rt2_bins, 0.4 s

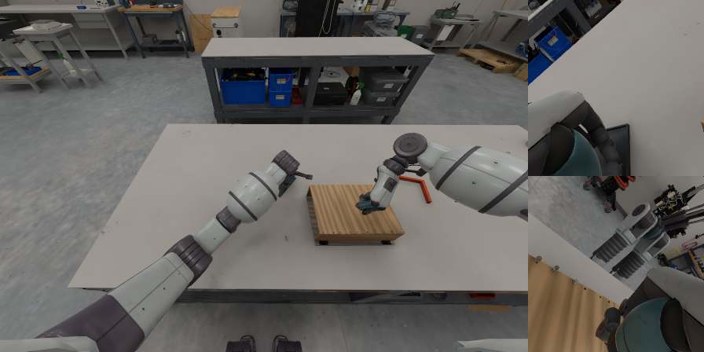R 515 -349 132, 15 38 -91, -91 41 1, 0, tips 47 79 127, 30 52 80, 8 50 81. L 713 -115 9, -7 6 -100, -97 24 9, 0, tips 25 -50 132, 28 -66 134, 9 -55 82. Base. Head 0 50. Camera 175 1 712, 64 0 -77, 0 -100 0

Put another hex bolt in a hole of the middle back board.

0 128 128 128 128 128 128 255 128 128 128 128 128 128 128 128 128 128 128 142 167 118 127 255 128 128 128 128 128 128 128 128 129 128 128 128 128 128
